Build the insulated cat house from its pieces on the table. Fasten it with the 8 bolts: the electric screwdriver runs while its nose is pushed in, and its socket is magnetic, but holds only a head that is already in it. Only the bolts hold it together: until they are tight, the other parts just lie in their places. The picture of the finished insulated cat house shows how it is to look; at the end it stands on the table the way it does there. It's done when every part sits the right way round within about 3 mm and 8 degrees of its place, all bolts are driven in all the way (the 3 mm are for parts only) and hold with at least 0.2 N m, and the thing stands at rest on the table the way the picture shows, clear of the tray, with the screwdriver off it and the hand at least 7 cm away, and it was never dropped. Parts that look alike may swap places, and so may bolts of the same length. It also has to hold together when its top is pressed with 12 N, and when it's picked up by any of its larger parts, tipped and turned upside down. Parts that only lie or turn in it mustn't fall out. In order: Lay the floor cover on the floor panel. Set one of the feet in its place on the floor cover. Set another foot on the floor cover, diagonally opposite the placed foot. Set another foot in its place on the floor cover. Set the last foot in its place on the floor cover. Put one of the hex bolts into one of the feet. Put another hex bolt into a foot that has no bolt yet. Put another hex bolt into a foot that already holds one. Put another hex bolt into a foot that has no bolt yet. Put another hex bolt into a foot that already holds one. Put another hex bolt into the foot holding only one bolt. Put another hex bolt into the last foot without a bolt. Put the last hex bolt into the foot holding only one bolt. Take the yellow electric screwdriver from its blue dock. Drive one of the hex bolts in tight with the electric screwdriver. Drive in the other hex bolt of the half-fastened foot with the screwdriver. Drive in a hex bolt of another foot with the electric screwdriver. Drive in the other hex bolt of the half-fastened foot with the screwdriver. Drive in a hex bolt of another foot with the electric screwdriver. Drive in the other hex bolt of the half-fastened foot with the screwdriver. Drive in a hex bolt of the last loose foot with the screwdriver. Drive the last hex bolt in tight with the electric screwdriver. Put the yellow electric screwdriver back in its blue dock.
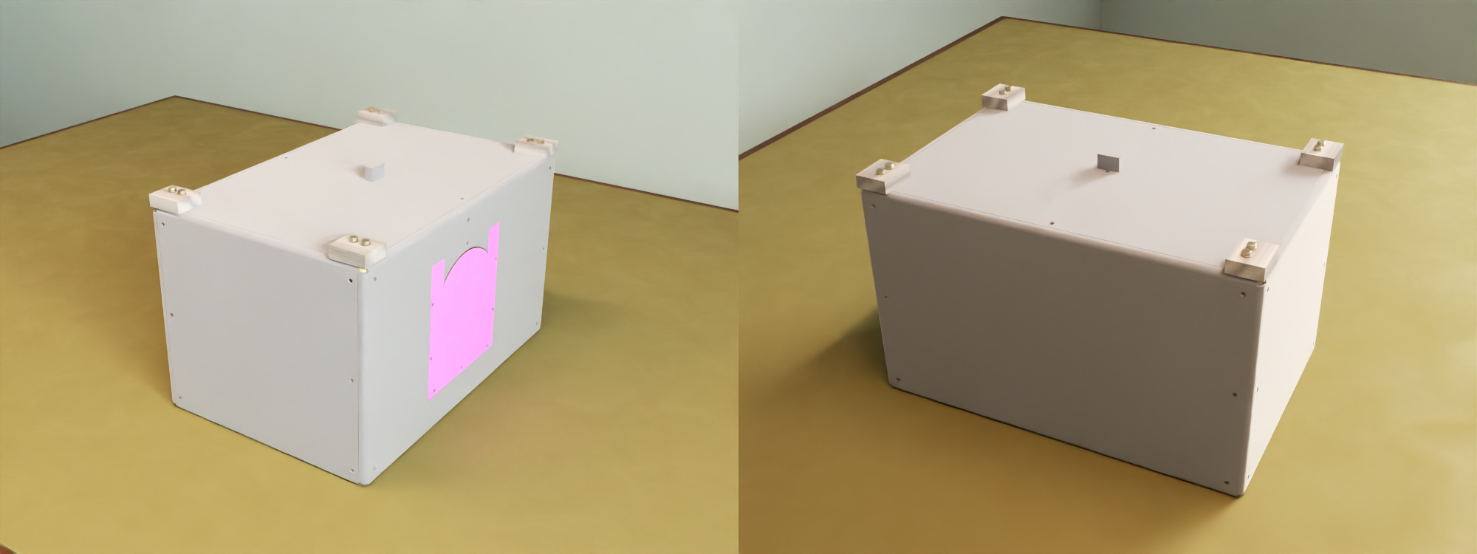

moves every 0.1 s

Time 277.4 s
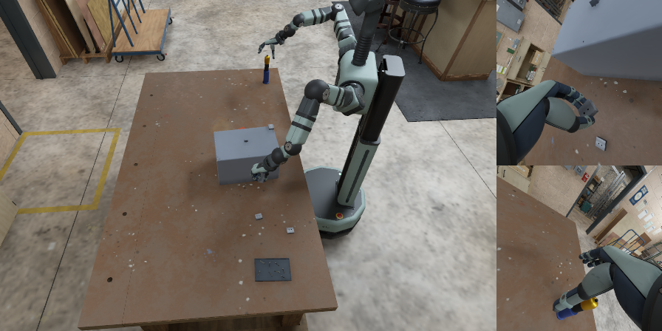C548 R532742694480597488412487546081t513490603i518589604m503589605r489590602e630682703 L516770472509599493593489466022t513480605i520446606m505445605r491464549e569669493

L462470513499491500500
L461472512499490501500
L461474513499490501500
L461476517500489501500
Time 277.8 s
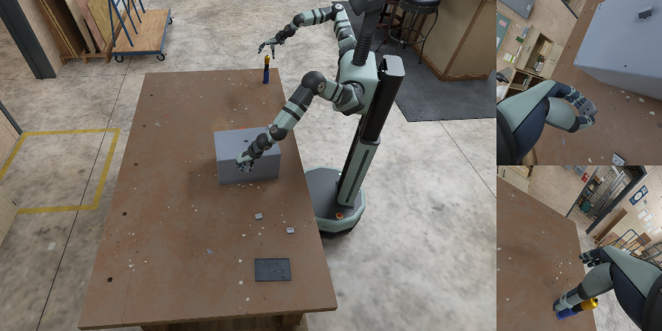C548 R532742695480597488412487546081t513490603i518589604m503589605r489590602e630682703 L502760477510599493597489478022t513480605i520446606m505445605r491464549e566666501

L462479520500489502500
L461481523500488503500
L461485524500488503500
L461490525501487504500
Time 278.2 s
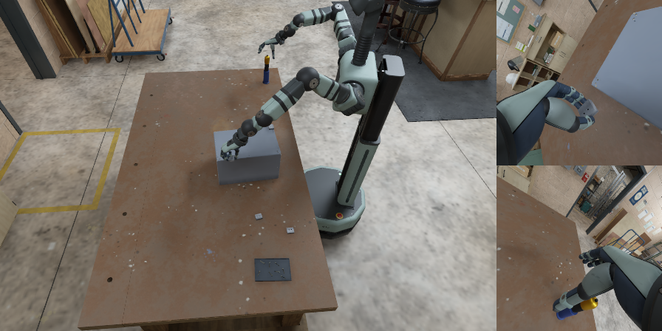C548 R532742695480597488412487546081t513490603i518589604m503589605r489590602e630682703 L483751487507600495600493497022t513480605i520446606m505445605r491464549e562666509

L464496525501487505500
L470501523501488505500
L478504518501490504500
L487506512501493503500
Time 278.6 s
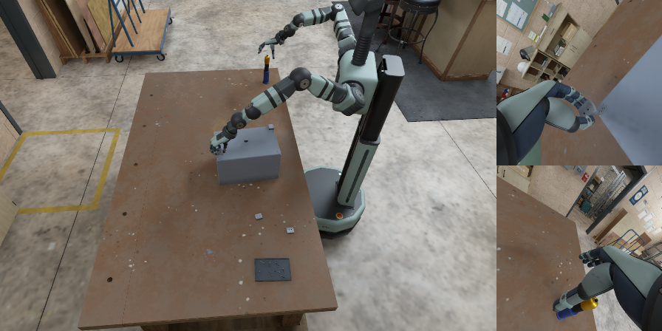C548 R532742695480597488412487546081t513490603i518589604m503589605r489590602e630682703 L470752496502600498599498513022t513480605i520446606m505445605r491464549e557671516

L494504506501496502500
L498502502
L500500500500500501500
hold
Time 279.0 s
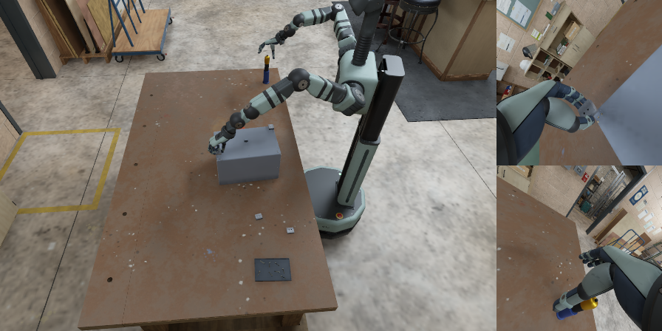C548 R532742695480597488412487546081t513490603i518589604m503589605r489590602e630682703 L469753497501600498599500516022t513480605i520446606m505445605r491464549e555673517

L502499500
hold
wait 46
L501501499500499500500
L501504498
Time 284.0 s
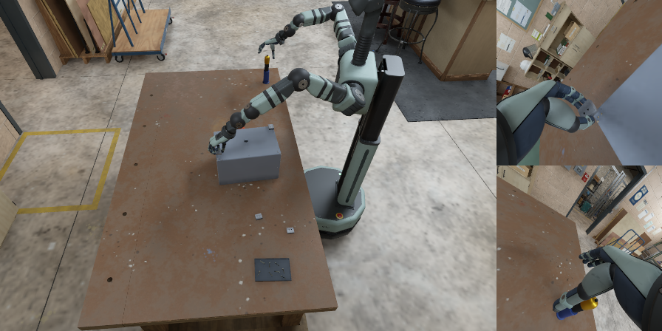C548 R532742695480597488412487546081t513490603i518589604m503589605r489590602e630682703 L469754497501600498599500516022t513480605i520446606m505445605r491464549e556673518

L501508499
L501511499500500501500
L501512499
L502511498500499501500
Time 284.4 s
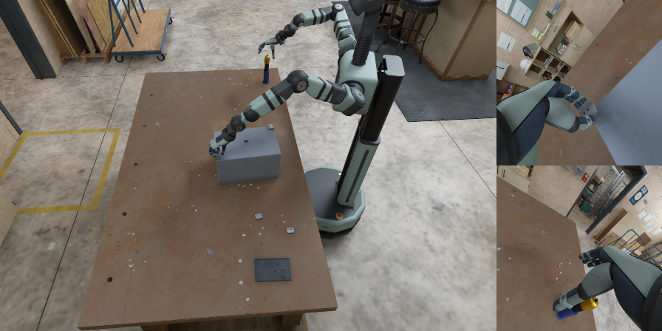C548 R532742695480597488412487546081t513490603i518589604m503589605r489590602e630682703 L469758497500600498599500516022t513480605i520446606m505445605r491464549e554675517

L501509498
L501507499
L501504500
hold
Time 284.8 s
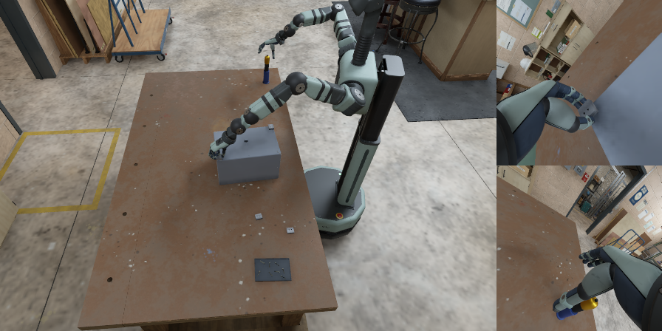C548 R532742695480597488412487546081t513490603i518589604m503589605r489590602e630682703 L469761497500600498599501517022t513480605i520446606m505445605r491464549e553677517

hold
hold
hold
hold
L501500499
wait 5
R501500499 L502500500t501492499
R501502499 L502502500
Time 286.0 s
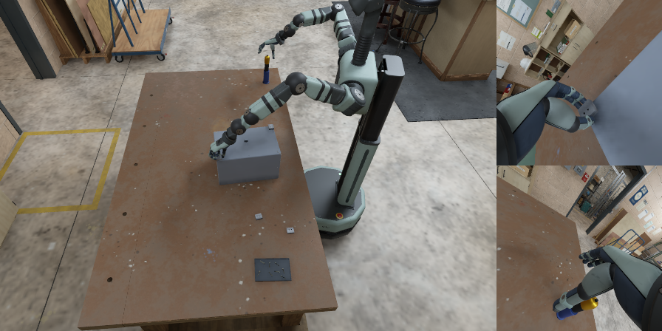C548 R532742695480597488412487546081t513490603i518589604m503589605r489590602e630682703 L469762497500600498599501517022t513480605i520446606m505446605r491464549e553677517

R501504499 L501503500
L501503500t501492498
L501501499
L501499500
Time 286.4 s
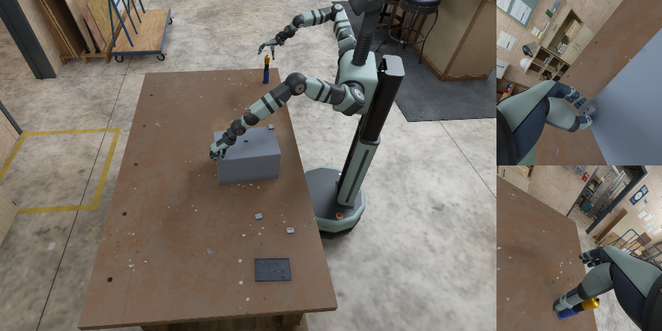C548 R532744695480597488412487546081t513490603i518589604m503589605r489590602e630683703 L469763497500600498599501517020t513479605i520447606m505446605r491464549e553677517

L501499500t501493499i499505499m500504499
hold
Lt500494499
Lm500502499
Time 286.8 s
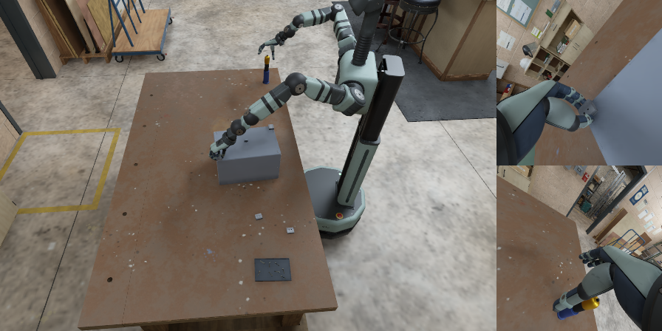C548 R532744694480597488412487546081t513490603i518589604m503589605r489590602e630683703 L469763497500600498599501517017t513477605i519448605m505448605r491464549e553677517

hold
Lt500493498m500503499
hold
hold
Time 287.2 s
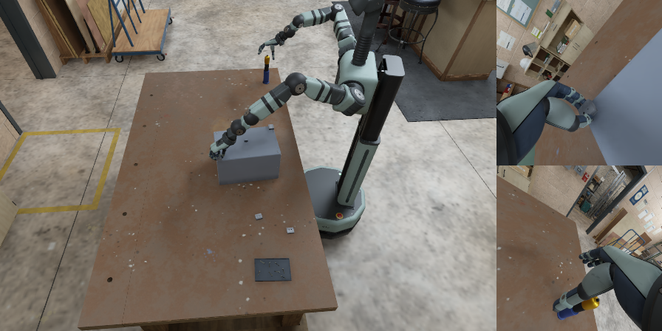C548 R532744694480597488412487546081t513490603i518589604m503589605r489590602e630683703 L469763497500600498599501517016t513476604i519449605m505447605r491464549e553677517

hold
Lt501494499
hold
hold
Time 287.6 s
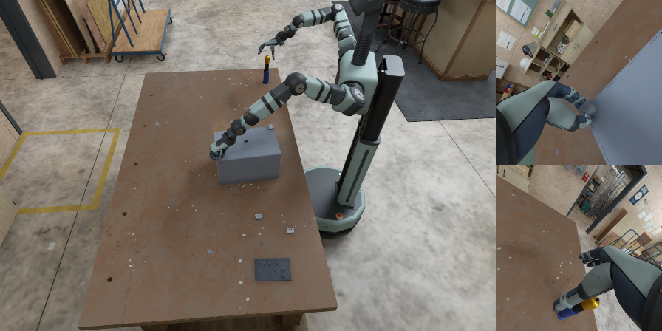C548 R532744694480597488412487546081t513490603i518589604m503589605r489590602e630683703 L469762497499600498599501517016t513477604i519449605m505448605r491464549e553677517

hold
Li500504499
hold
hold
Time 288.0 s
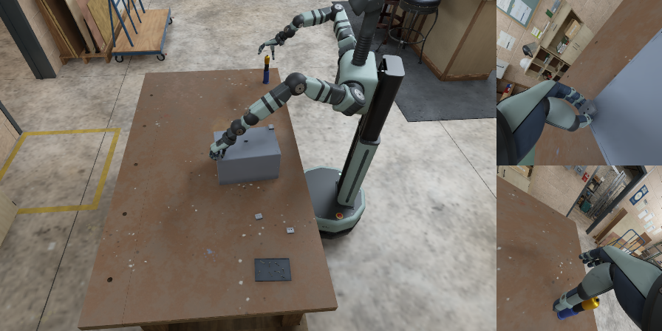C548 R532744694480597488412487546081t513490603i518589604m503589605r489590602e630683703 L469762497500600498599501517016t513477604i520449605m505448605r491464549e553677517

Lt500494499i500503499
Lt500497500i500501500m500501500
Lt500501500i500499500m500499500
hold
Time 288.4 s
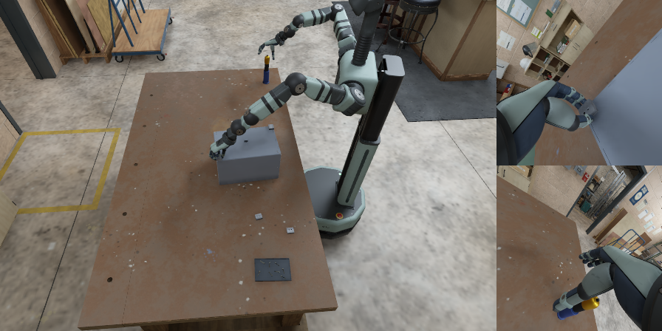C548 R532744694480597488412487546081t513490603i518589604m503589605r489590602e630683703 L469762497500600498599501517018t513478605i520448606m505447605r491464549e553677517

Li500499500m500499500
Lt500501500i500499500m500499500
Lt500502500i500498500m500497500
Lt500506500i500493500m500494500r500500501
Lt500509500i500489500m500491500r500501504
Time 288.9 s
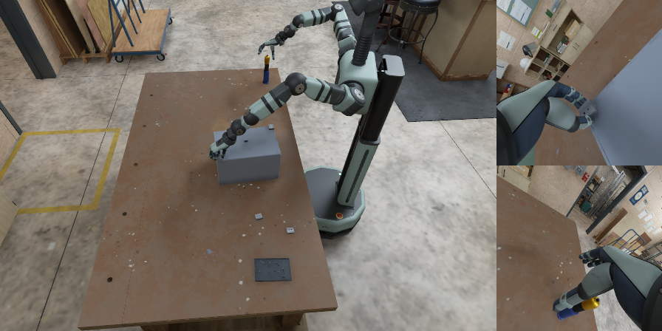C548 R532744694480597488412487546081t513490603i518589604m503589605r489590602e630683703 L469763497500600498599501517023t513480605i520445606m505444605r491464549e553677517

Li500490500m500491500
Lt500504500m500494500r500501504
Lt500501500r500501503
Lt500499500
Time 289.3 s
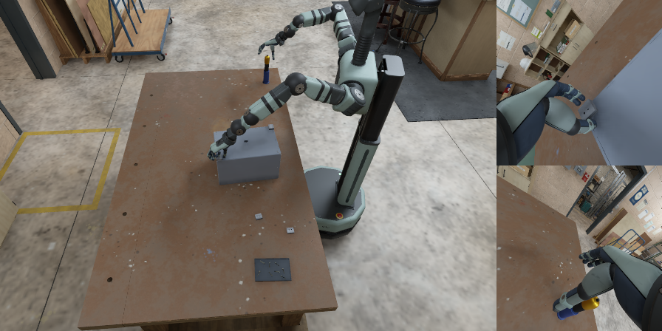C548 R532744694480597488412487546081t513490603i518589604m503589605r489590602e630683703 L469763497500600498599501517039t513487605i520436606m505436605r491465553e553677517

Lt500499500r500501502
hold
L501498499
L501495499
L501490499
L502484499
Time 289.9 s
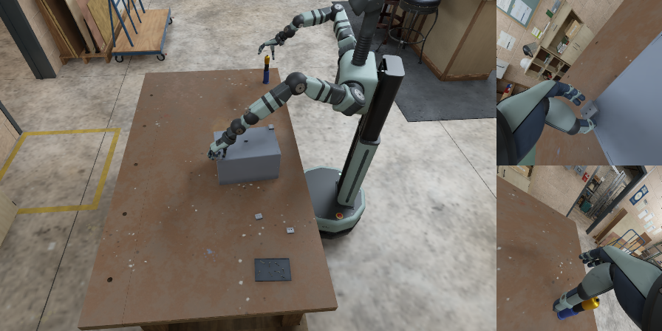C548 R532744694480597488412487546081t513490603i518589604m503589605r489590602e630683703 L469761497500600498599501517038t513486605i520435606m505435605r491466556e554676517

L502480500
L502478500
L502480500
L502485500
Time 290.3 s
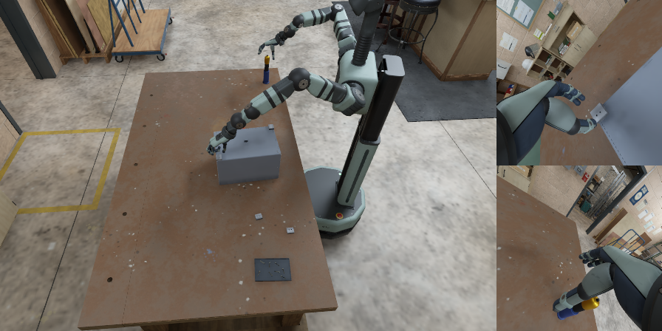C548 R532744694480597488412487546081t513490603i518589604m503589605r489590602e630683703 L470753497499600498599501517038t513486605i520435606m505435605r491466556e556672518

L501492500
hold
hold
hold
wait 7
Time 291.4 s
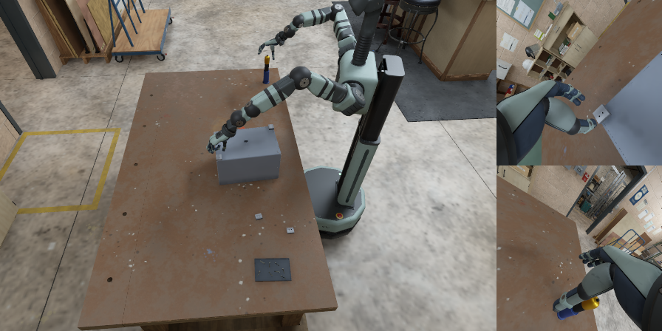C548 R532744694480597488412487546081t513490603i518589604m503589605r489590602e630683703 L469751497500600498599501517038t513486605i520435606m505435605r491466556e557671518

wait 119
L503499498t500503500i500497500m500497500
L505499495t500505500i500496500m500496500
L509499490500499500500t500504500i500496500m500496500
L515501484
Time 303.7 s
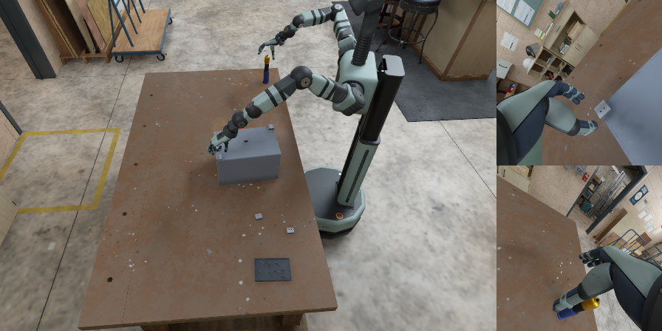C548 R532744695480597488412487546081t513490603i518589604m503589605r489590602e630683703 L472751494500600498598501518046t512490605i520432606m505431605r491466556e557670517

L520506479500499500500
L524514473501498500500
L527521468
L529526464500498500500
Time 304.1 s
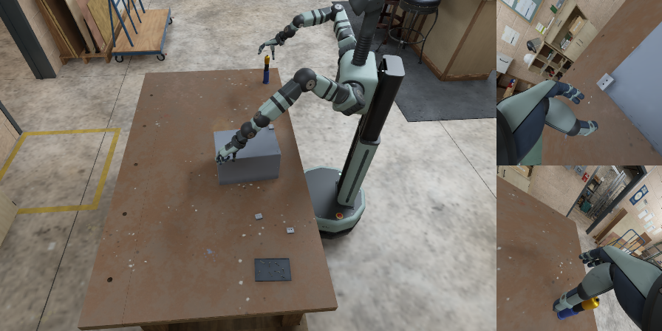C548 R532744695480597488412487546081t513490603i518589604m503589605r489590602e630683703 L482757483500600499598501520046t512490605i520431606m505431605r491466556e560669511

L532528463500498500500
L533528466
L533528469501498500500
L531527470
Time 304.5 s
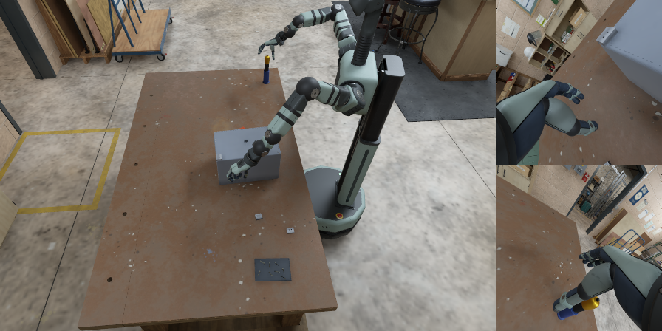C548 R532743694480597488412487546081t513490603i518589604m503589605r489590602e630683703 L495769469500600499597500523046t512490605i520431606m505431605r491466556e562672501

L530528469500498500500
L529530469
L529531469500498500500
L530531469500498500500
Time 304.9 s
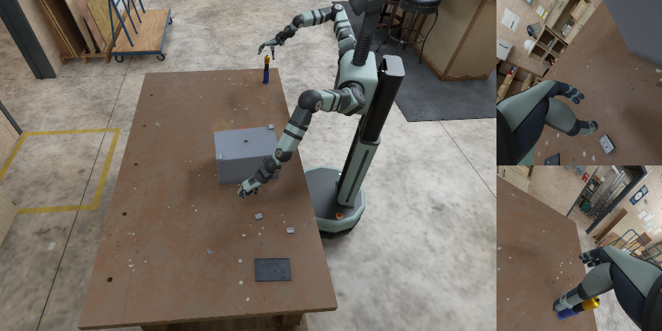C548 R532744694480597488412487546081t513490603i518589604m503589605r489590602e630683703 L505780457500600499597500525046t512490605i520431606m505431605r491466556e564679490

L528531472501498500500
L524529475
L517525481500499500500
L510519488
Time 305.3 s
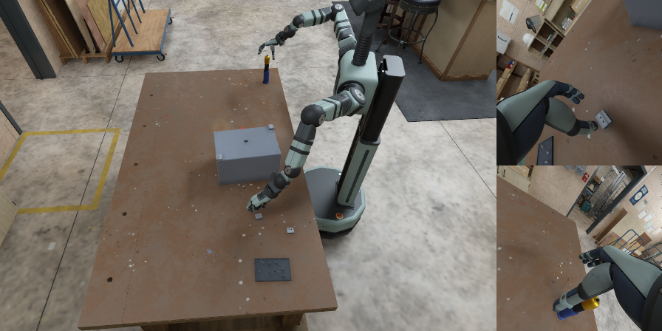C548 R532743694480597488412487546081t513490603i518589604m503589605r489590602e630683703 L515794446500600500596500527046t512490605i520431606m505431605r491466556e567689482

L505512494
hold
L501500501
hold
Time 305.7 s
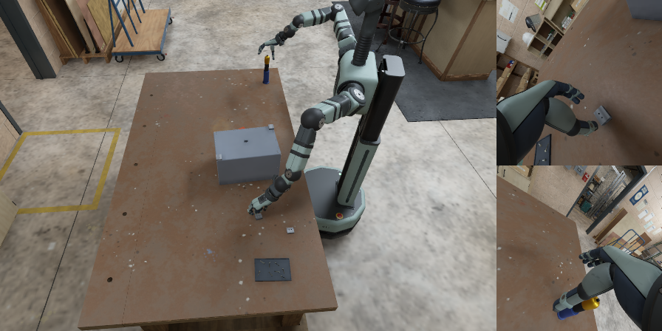C548 R532744694480597488412487546081t513490603i518589604m503589605r489590602e630683703 L516796445500600500596500527046t512490605i520431606m505431605r491466556e567693480

hold
hold
hold
hold
hold
hold
L501499500
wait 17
L501501501
L501505501500499500500
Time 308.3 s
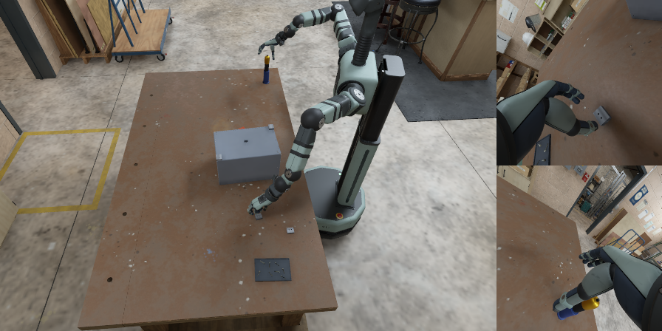C548 R532743694480597488412487546081t513490603i518589604m503589605r489590602e630683703 L516797445500600500596500527046t512490605i520431606m505431605r491466556e567693480

L500511501
L500516500
L500519500
L502521501
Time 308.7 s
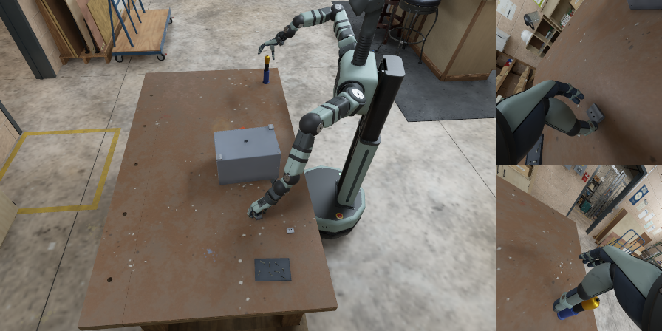C548 R532744694480597488412487546081t513490603i518589604m503589605r489590602e630683703 L515804445500600500596500528046t512490605i520431606m505431605r491466556e566698480

L502517501
L501512500
L500508500
L501505501
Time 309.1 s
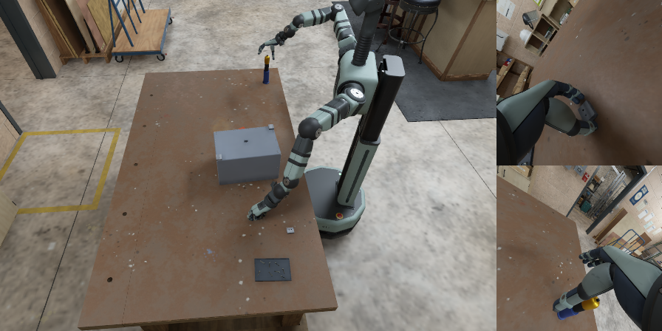C548 R532743694480597488412487546081t513490603i518589604m503589605r489590602e630683703 L515809445500600500596500528046t512490605i520432605m505431605r491466556e566704479

L501502501
R501500500
hold
Lt501501500
hold
Lt501501500
hold
Lt501497500i500503500m500503500
Lt501495500i500505500m500505500
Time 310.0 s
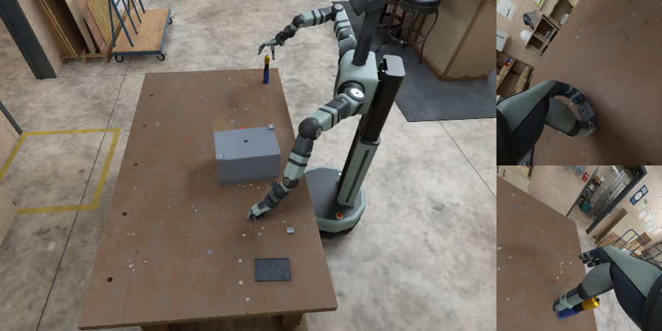C548 R532744694480597488412487546081t513490603i518589604m503589605r489590602e630683703 L515809445500600500596500528046t512490604i520432605m505432605r491466556e566704479

hold
Li500505500m500505500
Lt500495500i500505500m500505500
Li500505500m500505500
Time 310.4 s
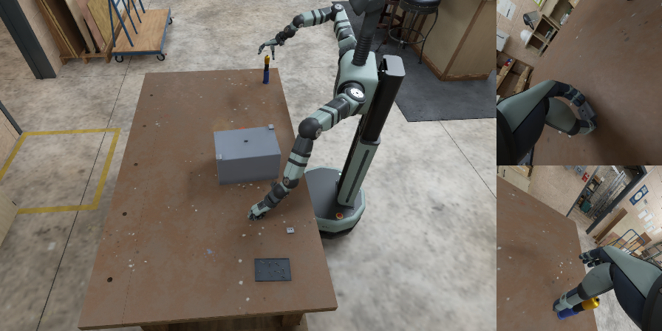C548 R532744694480597488412487546081t513490603i518589604m503589605r489590602e630683703 L515809446500600500596500528039t512487605i520434606m505438605r491466556e566704479

Lt500495500i500506500m500505500
Lt500495500i500506500m500505500
Lt500495500i500506500m500505500
Lt500495499i500507499m500505500
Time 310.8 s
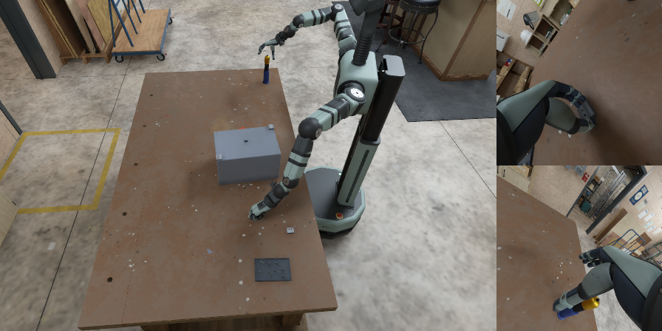C548 R532744694480597488412487546081t513490603i518589604m503589605r489590602e630683703 L515809446500600500596500528032t512485605i520438606m505443605r491466556e566704479

Lt500499500i500507500m500499500
Li500507500m500499500
Li500505500
Lt500496499i500502499m500502499
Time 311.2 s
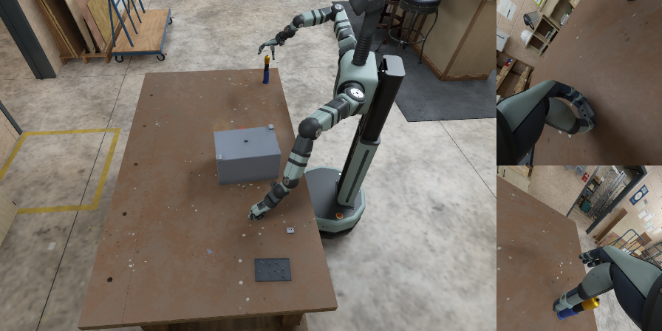C548 R532744694480597488412487546081t513490603i518589604m503589605r489590602e630683703 L515809446499600500596501528029t512485605i520444606m505443605r491466556e566704479

Lt501491499i499504499m500504499r500500499
Lt501487497i499505498m500506498r500500497
Lt501487497i499506498
Lt501487498i499508498m499506498
Lt501488498m499507498r500500498
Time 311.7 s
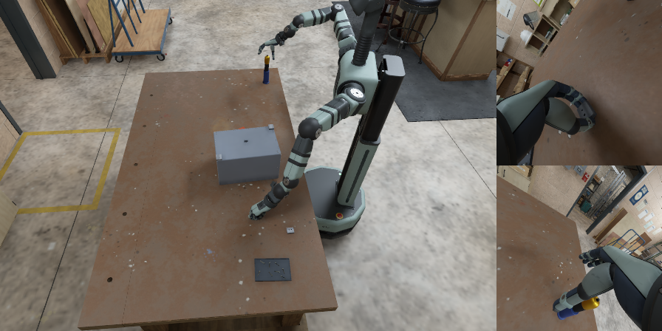C548 R532744694480597488412487546081t513490603i518589604m503589605r489590602e630683703 L515809446500600500596500528026t512483604i520444605m505444605r491466553e566704479

Lr500500498
Lr500500498
Lm500506498r500500498
Lr500499498
Lr500499498
Lr500499498
Lr500499498
Lt501489498i499506498
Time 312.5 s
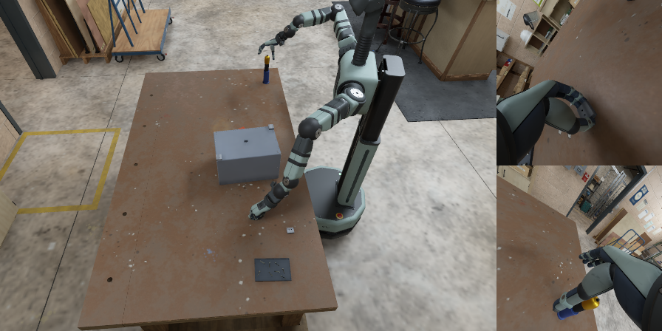C548 R532744694480597488412487546081t513490603i518589604m503589605r489590602e630683703 L515809446500600500596500528026t512483604i520444605m505444605r491465548e566704479

L504501500t501490498m500505498r500499499
L505499500t500491499i500505499
L505494500t500492499m500504499
L505490500
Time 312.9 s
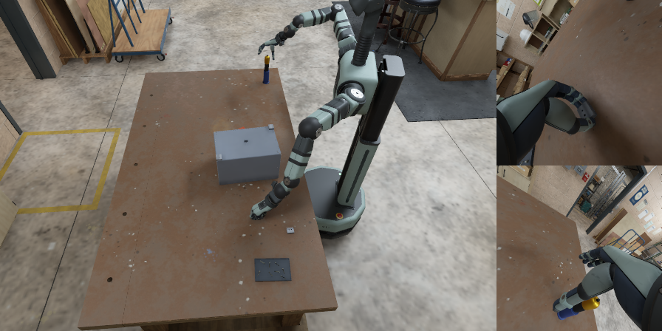C548 R532744694480597488412487546081t513490603i518589604m503589605r489590602e630683703 L516808446500600500596500528027t512484605i520444605m505444605r491464547e566703479

L503487501500500500500
L503489501i499504499r500500501
L502493500t501492499
hold
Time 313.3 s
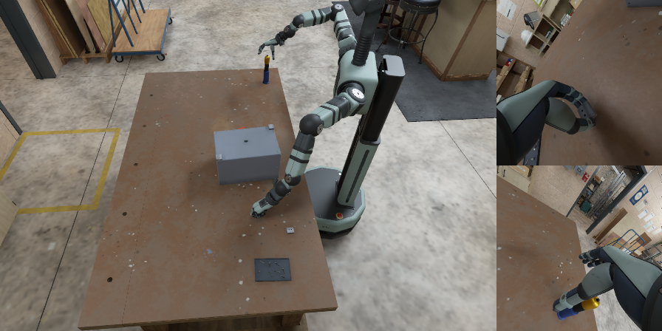C548 R532744694480597488412487546081t513490603i518589604m503589605r489590602e630683703 L517805446500600500596500528027t512484605i520444605m505444605r491464548e566699479

L501499500
hold
hold
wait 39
L501494502500502499500
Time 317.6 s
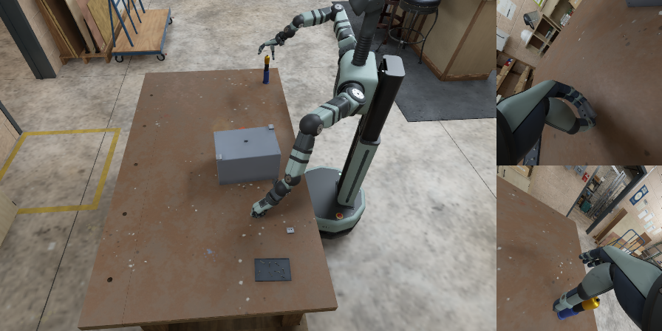C548 R532744694480597488412487546081t513490603i518589604m503589605r489590602e630683703 L517804446501600500596499528027t512484605i520444605m505444605r491464548e566699479

L500487504499504498500
L500477509499507497500
L502468515498510496500
L503459521498514494500
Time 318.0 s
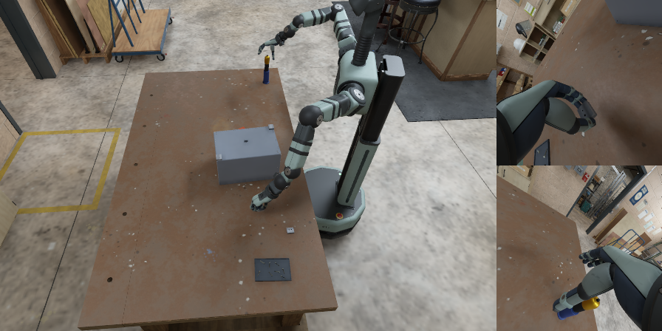C548 R532744694480597488412487546081t513490603i518589604m503589605r489590602e630683703 L517794450505600498599495516027t512484605i520444605m505444605r491464548e565691483

L503455526498516493500
L501456529498517493500
L501458531498518494500
L503462532498519494500
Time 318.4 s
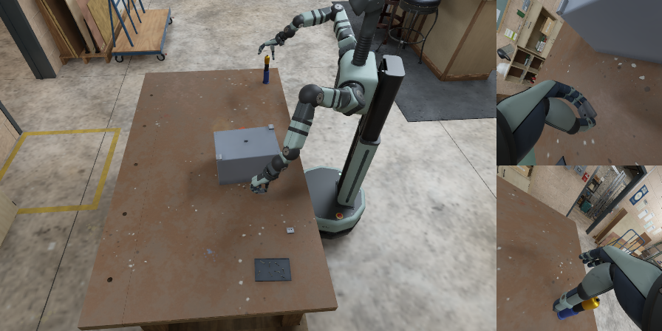C548 R532744694480597488412487546081t513490603i518589604m503589605r489590602e630683703 L518778460513599493599487495027t512484605i520444605m505444605r491464548e564675493

L505465532499519494500
L505466532499518495500t501492499
L505467532500518495500
L506470532500519496500
